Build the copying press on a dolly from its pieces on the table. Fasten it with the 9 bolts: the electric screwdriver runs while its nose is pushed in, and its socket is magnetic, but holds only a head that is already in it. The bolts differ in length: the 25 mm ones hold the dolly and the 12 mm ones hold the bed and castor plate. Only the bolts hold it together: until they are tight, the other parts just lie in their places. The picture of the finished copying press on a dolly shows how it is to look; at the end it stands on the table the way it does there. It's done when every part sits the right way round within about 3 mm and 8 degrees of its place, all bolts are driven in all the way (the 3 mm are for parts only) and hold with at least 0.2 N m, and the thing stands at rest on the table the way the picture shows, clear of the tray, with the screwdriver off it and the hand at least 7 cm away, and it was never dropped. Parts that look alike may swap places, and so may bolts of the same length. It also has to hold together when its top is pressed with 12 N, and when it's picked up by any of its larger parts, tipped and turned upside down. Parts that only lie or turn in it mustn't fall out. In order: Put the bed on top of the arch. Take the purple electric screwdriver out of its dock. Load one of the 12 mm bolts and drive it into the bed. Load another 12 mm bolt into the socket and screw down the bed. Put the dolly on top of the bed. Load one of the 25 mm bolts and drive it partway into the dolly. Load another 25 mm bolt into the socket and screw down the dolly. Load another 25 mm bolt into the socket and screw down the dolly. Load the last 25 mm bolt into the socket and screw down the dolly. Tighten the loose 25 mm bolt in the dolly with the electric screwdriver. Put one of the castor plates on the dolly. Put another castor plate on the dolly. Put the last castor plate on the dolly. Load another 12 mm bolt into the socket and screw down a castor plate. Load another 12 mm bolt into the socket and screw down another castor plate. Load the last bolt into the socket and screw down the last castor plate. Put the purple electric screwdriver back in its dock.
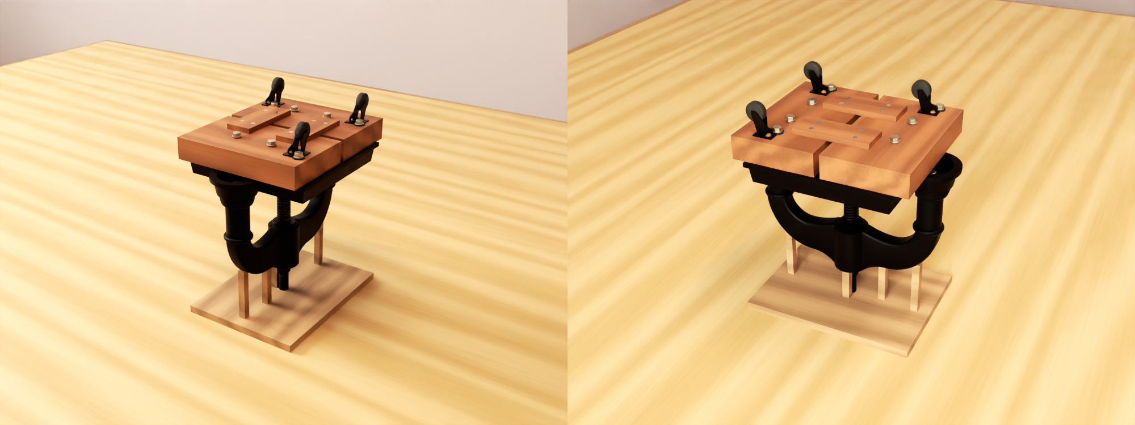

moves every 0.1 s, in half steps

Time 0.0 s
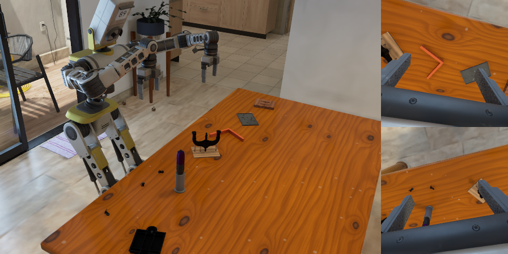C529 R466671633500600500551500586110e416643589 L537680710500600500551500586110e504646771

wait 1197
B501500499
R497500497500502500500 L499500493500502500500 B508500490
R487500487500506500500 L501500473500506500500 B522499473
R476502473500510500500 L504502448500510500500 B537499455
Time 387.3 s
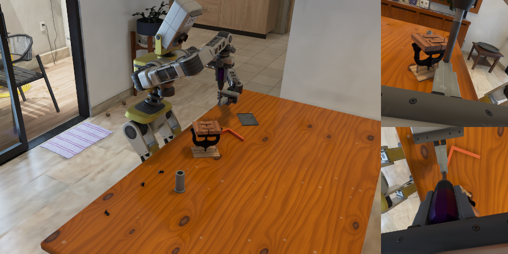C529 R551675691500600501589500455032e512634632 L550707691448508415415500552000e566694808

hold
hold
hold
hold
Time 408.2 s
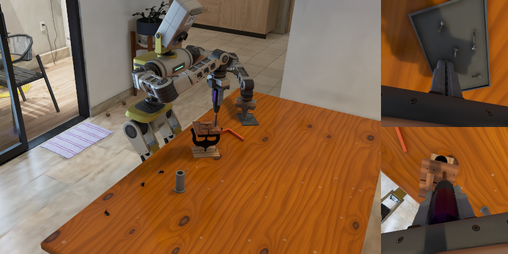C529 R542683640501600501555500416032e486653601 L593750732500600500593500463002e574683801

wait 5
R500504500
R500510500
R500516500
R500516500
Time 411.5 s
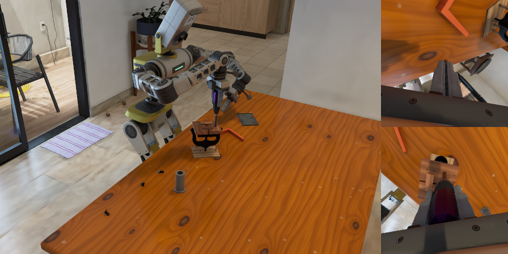C529 R542685641501600501555500416032e486654601 L557727712445570454462431438002e570684807

L470466473431548482500
L479466471431542479500
L483464470431536476500e491504508
Re502512499 L486462470429530473500
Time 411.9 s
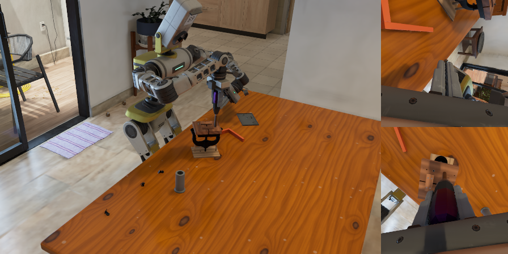C529 R542685641501600501555500416032e486653601 L552719706440552440439421493002e568685809

L491460471427524472500
L496462473425520469500
L501466473424514464500
L507472476424508459500
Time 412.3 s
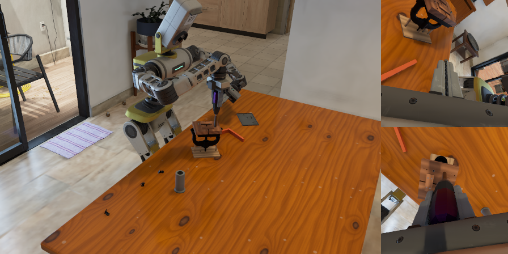C529 R542685641501600501555500416032e486654601 L551711700441529425424449540002e564689811

L511476475428504456500
R500512500 L508482472437500458500
L501488470449498464500
R500512500 L496494470464498472500
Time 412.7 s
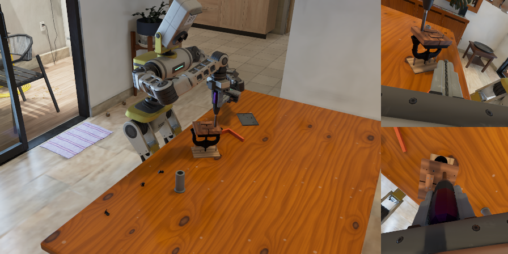C529 R542685641501600501555500416032e486655601 L552707695447510416415493553002e560698810

L491498471479498481500
R502514499 L489500478491498492500
L490500485
L495500491
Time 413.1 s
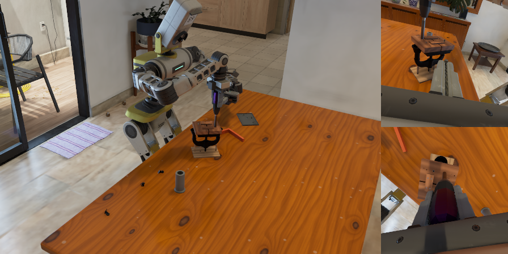C529 R542685640501600501555500416032e486655601 L550707690448507415415502552002e559703807

R500512500
hold
R500512500 L500500500
hold
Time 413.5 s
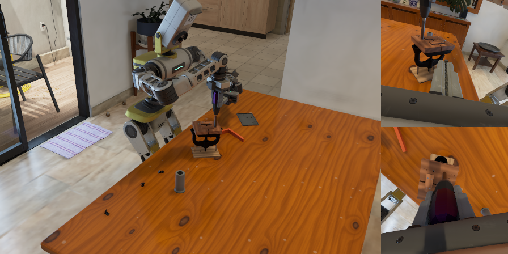C529 R542685641501600501556500417032e486655601 L550707690448508415415501552002e559703807

R502514499
hold
R500514500
hold
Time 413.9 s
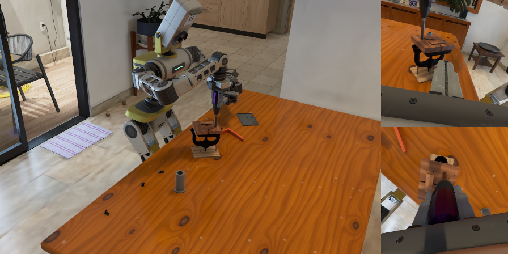C529 R542685641501600501555500416032e486655601 L550707690448508415415501552002e559703807

hold
hold
hold
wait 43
R500512500
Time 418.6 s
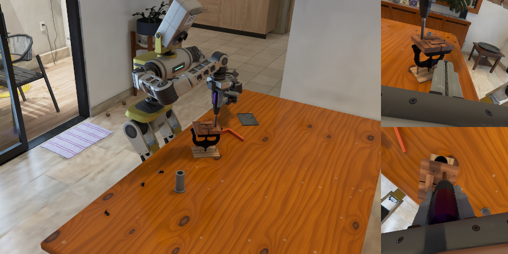C529 R542685641501600501555500416032e486655601 L550707690448508415415501552002e560703807

R500508500e496492498
R500504500
R500498500e496482501
R500490500
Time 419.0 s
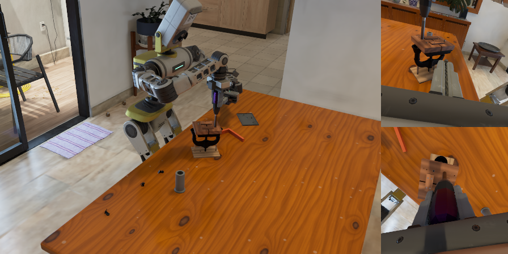C529 R542685641501600501555500416032e486652601 L550707690448508415415501552002e559702807

R500482503e495476504
R499472508500504500500e496464508
R500464518500508500500e500452513
R504466536500516500500e511450520
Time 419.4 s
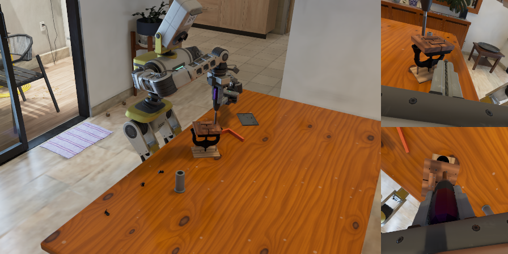C529 R542680642500600501552501415032e485645603 L550706690448508415415501552002e560703807

R509470555500524500500e519444529
R511474574499532498500e529444538
R513476588499538498500
R511478595500542500500
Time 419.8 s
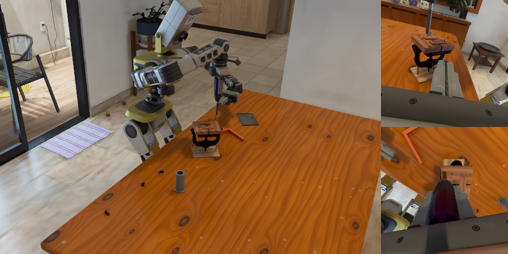C529 R544674657501600500532500405032e491634610 L550706690448508415415501552002e559702807

R510478598500544500500
R512478599502544499500
R514480595502542499500e538460568
R513488585500538500500
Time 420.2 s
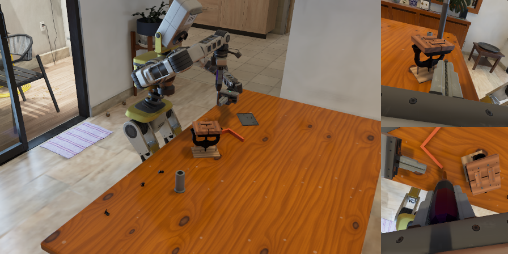C529 R547670679501600501500501400032e501626624 L550707690448508415415501552002e559703807

R511496574500532500500
R509502555502524499500
R505506535502516499500
R501510517500508500500
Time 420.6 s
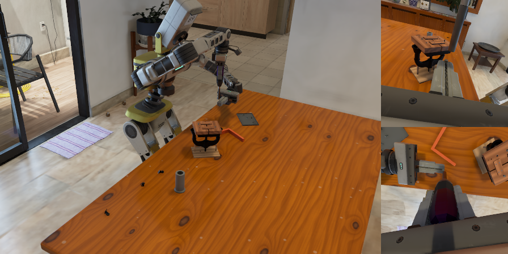C529 R549670691501600501481501402032e506623633 L550707690448508415415501552002e560703807

R501510507
hold
hold
hold
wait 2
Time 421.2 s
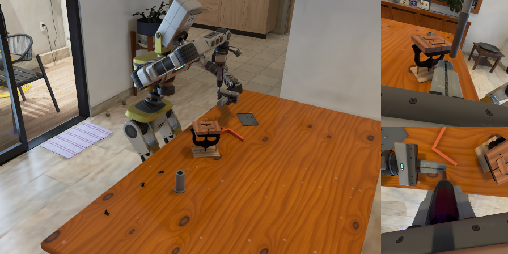C529 R549672692501600500480500402032e506623634 L550707690448508415415501552002e560703807

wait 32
R502500499
R505504496
R509506492
R508506494
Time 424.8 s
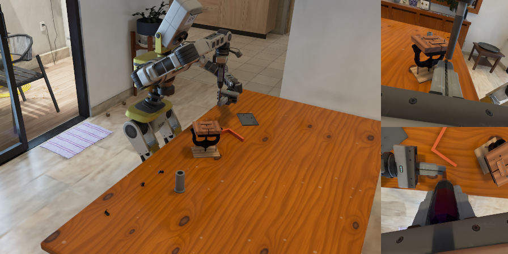C529 R550673691501600500480500402032e507624633 L550707690448508415415501552002e559703807

R503506497
R500504500
R498504501500498500500
R497502500500486500500
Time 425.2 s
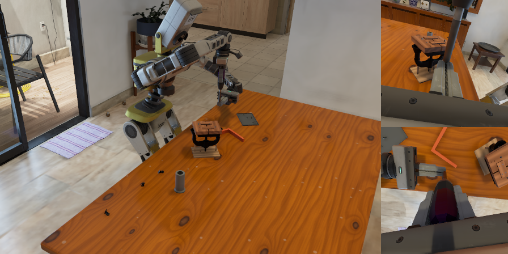C529 R550675691501600500482500402032e507624633 L550707690448508415415501552002e560703807

R500500500500472500500
R500498500500466500500
R500498500500464500500
R500498500500464500500
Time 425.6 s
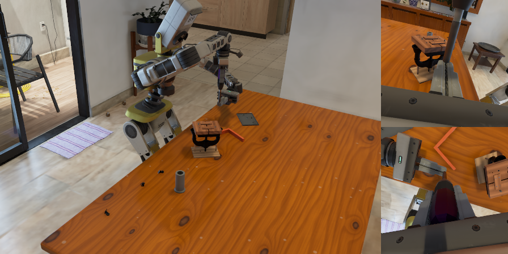C529 R550675691501600500507500400032e508626632 L550707690448508415415501552002e560703807

R500498500500464500500
R500498500500464500500
R500498500500464500500
R500498500500464500500
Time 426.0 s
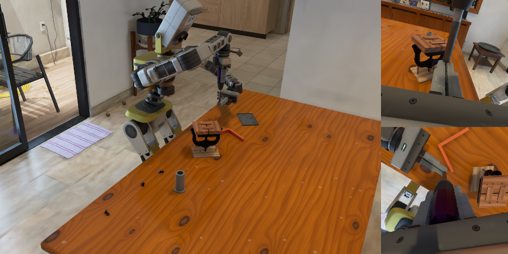C529 R550675691501600501534500406032e509629632 L550707690448508415415501552002e559703807

R500498500500464500500
R500498500500464500500
R500498500500464500500
R500498500500464500500
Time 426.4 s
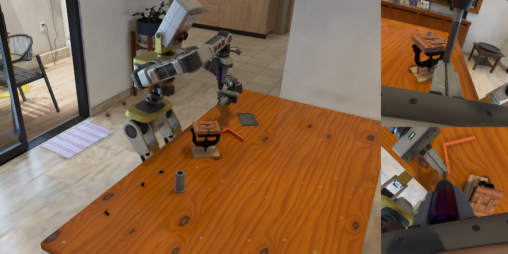C529 R550675691501600501558500418032e510631631 L550707690448508415415501552002e559703807

R500498500500464500500
R500498500500464500500
R500498500500464500500
R500498500500464500500
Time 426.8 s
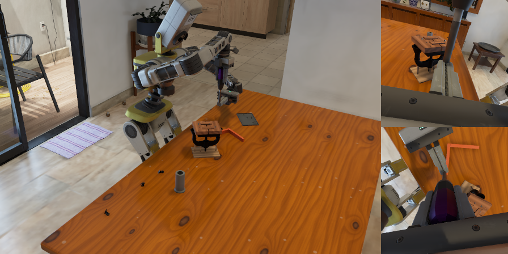C529 R550675691500600501578500437032e511633631 L550707690448508415415501552002e559703807

R500498500500468500500
hold
R500498500500502500500
hold
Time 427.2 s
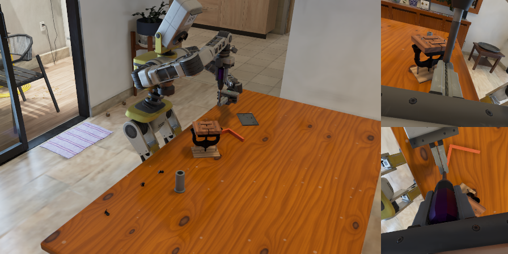C529 R550675691500600501583501444032e512634631 L550707690448508415415501552002e560703807

R500498500500504500500
hold
hold
Re512526498
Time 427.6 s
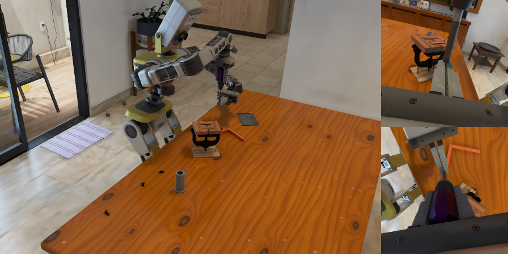C529 R550675691500600501582501443032e512634631 L550707690448508415415501552002e559703807

hold
R500500500
hold
hold
hold
L500498500
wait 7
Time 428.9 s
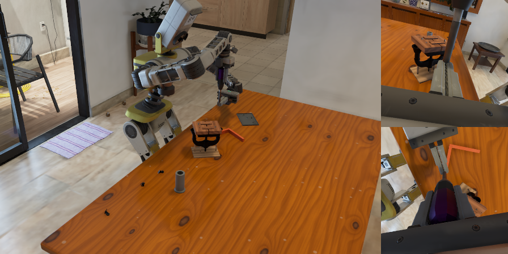C529 R550675691500600501582500443032e513637631 L550707690448508415415501552002e560703807

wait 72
L500500500500500500514
L500500500500500500510
hold
hold
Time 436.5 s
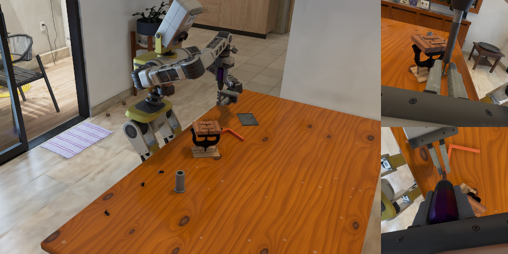C529 R550675691500600501582501443032e513637631 L550707690448508415415501552012e560703807

hold
R497496497 L502500506
R494492492e488486492 L507500512
R491490476500502500500e476476481 L511506520504502499500
R488490458500506500500 L513516525510504497500
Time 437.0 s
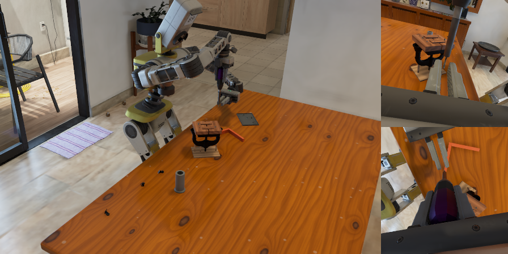C529 R549674688500600501582500443032e511635629 L552707693448509415415501553012e559701808

R485492437500510500500 L514536530523508494500
R482494422500514500500 L518556534538512489500
R480496410500516500500e442500442 L525574537553514482500
R481498404500518500500e429488445 L533586537565512478500
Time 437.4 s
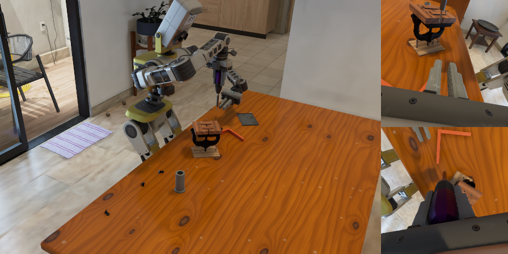C529 R546673672501600501576500435032e501635617 L556718700443535425419493558012e563695809

R481496404500518500500 L548586543568506475500
R482496409500518500500 L566576552566498474497
R483504423498514501500 L578562560562490472500
R487512441498510501500 L585548565555486470500
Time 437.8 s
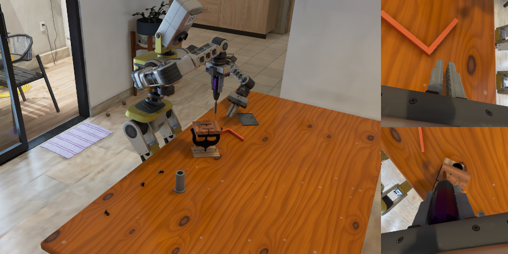C529 R542673653501600501567500426032e488637607 L569735710454575453416481551008e569690804

R492514465500506500500 L587534571551482471500
R494512484500504500500 L589520574548478471500
R499508496 L589508574543476470500
L587500574538474471500
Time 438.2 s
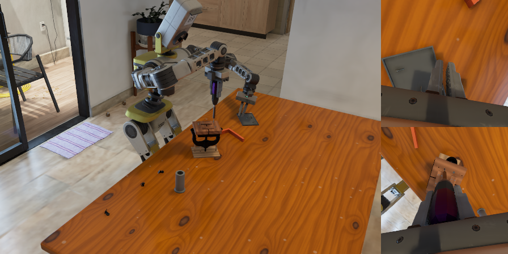C529 R541676648501600501565500424032e485639605 L588740726478595478406486530008e571685804

L578496570532474473500
L568494563528478477500
L549494547522484482500
L530494530514488489500
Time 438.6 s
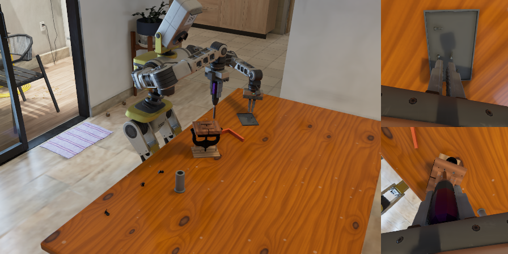C529 R541677648500600501565500424032e485639605 L603739739497600497401497512008e571682805

L516496516508494494500
hold
hold
L500500500
hold
